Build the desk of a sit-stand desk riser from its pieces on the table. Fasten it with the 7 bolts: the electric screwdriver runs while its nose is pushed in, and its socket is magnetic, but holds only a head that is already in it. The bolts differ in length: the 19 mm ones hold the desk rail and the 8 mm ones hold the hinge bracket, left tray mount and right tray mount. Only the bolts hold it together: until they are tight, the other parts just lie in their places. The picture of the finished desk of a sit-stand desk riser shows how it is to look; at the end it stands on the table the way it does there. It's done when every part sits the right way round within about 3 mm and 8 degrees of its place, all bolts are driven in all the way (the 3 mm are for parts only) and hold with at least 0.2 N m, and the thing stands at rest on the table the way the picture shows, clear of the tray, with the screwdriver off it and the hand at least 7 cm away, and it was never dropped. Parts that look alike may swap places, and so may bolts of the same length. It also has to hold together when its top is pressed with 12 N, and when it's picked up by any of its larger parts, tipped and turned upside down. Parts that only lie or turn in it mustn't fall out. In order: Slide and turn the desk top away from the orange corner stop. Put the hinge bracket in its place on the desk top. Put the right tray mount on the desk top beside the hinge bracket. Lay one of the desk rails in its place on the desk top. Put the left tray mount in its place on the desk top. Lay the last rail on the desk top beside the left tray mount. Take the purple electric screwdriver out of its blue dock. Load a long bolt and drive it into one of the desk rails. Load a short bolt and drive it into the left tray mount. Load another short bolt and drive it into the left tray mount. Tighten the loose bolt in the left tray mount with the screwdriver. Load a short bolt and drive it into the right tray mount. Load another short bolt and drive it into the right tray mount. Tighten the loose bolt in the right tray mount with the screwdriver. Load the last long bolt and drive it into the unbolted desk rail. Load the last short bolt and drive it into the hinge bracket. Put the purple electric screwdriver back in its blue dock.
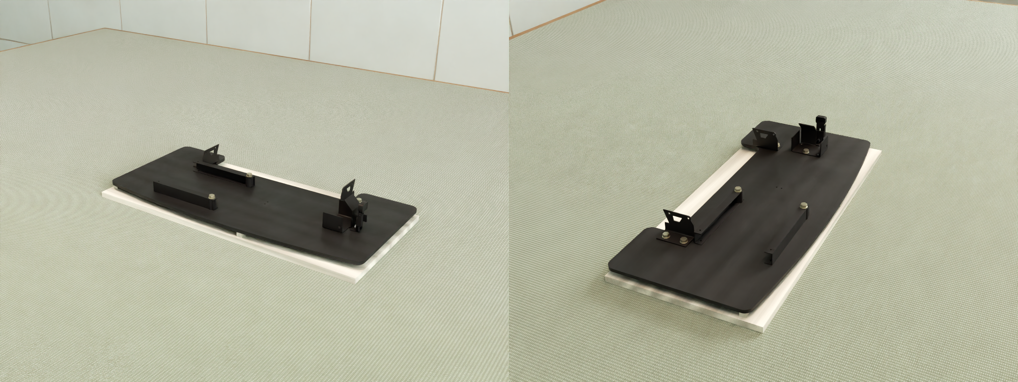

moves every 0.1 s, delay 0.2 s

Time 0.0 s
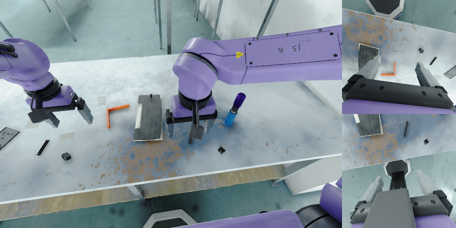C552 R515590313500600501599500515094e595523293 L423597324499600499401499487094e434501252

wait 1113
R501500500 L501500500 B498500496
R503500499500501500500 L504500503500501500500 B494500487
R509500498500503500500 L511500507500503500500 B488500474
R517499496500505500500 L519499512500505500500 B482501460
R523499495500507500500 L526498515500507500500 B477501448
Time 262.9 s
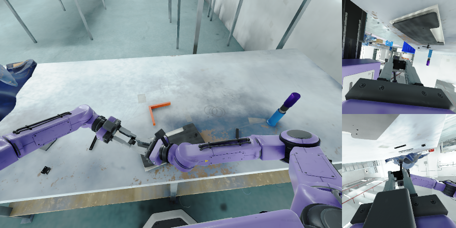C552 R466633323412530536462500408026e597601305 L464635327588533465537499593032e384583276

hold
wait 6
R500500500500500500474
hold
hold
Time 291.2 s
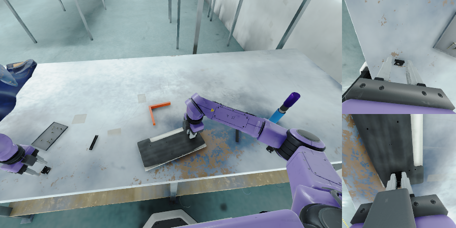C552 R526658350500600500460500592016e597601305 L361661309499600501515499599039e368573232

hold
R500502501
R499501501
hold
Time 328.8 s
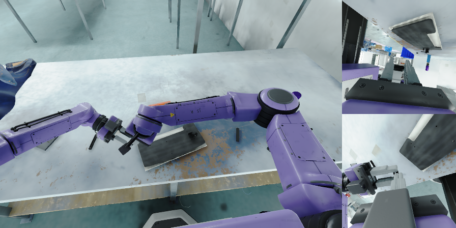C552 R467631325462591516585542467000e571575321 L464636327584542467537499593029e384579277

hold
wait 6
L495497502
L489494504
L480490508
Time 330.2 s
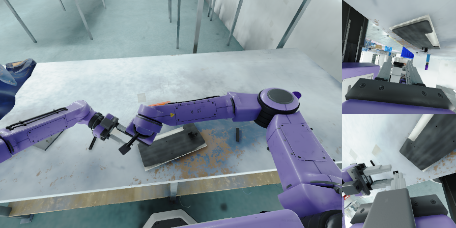C552 R467631325462591516585542467000e571575321 L459634329584542467537499593039e383578276

L490495503
L496498501
hold
hold
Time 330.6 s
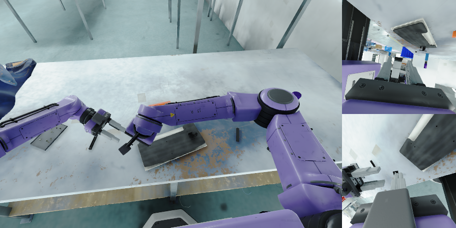C552 R467631325462591516585542467000e571575321 L453631332584542467537499593039e383577275

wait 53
R501500500500501500500
R505501503499506500500
R511502506497512500500
R518503511495521500500
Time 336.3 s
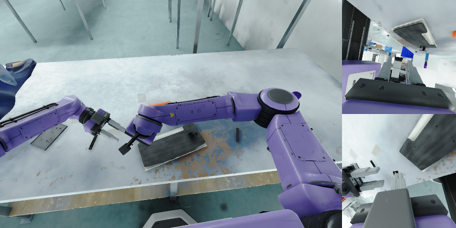C552 R467631325462591516585542467000e571575321 L452630332584542467537499593039e383577275

R524504514493529500500
R528505518491535500500
R531506521491538499500e516506496
R533507521490540499500 Le500501500
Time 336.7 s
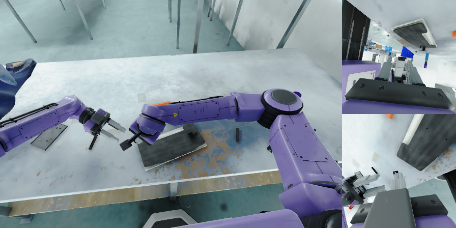C552 R472632328465592519577540451000e574575320 L452630332584542467537499593039e383577275

R534507521491541499500
R534508520491541500500
R533507520491541500500
R533508520491541499500
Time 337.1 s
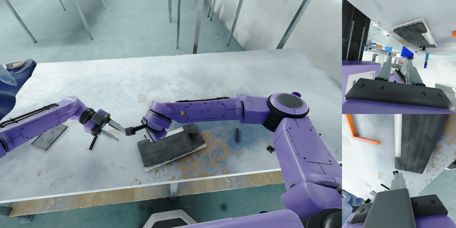C552 R481634334474594522550533420000e579578319 L452631332584542467537499593039e383577276

R532508519490541499500
R532508519490540499500
R532507519491540500500
R532507518491540500500
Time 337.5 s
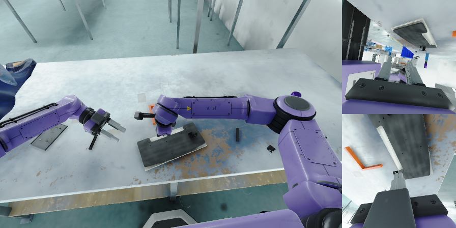C552 R491636340484596522510524403000e583579318 L452630332584542467537499593039e382577275

R533507518491541500500
R533507517490541499500
R533508518490541499500
R533507518491540499500
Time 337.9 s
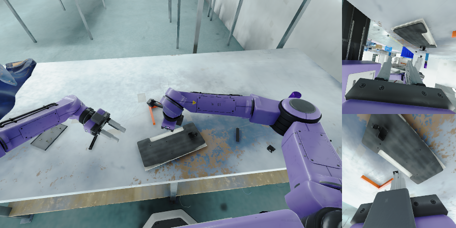C552 R501638346492598517467513406000e587581317 L452630332584542467537499593039e382577275

R532508518491540499500
R530509516491539499500e508510495
R527511515492536500500
R521518511494528500500
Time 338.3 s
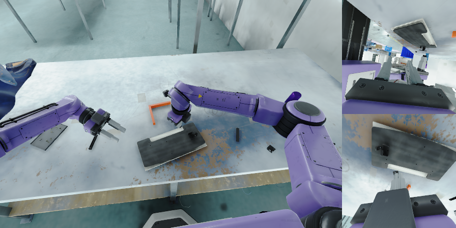C552 R511641352498600509430505429000e590582315 L452630332584542467537499593039e383577275

R516525508495520500500
R510528504497512500500
R506525502
R502517501
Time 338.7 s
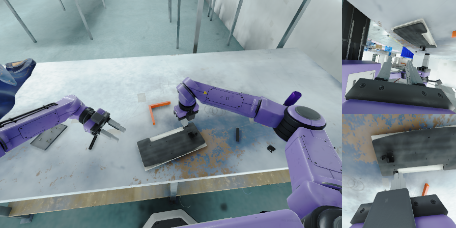C552 R518645356500600501410500456000e591586314 L452630332584542467537499593039e382577275

hold
hold
R500501500
hold
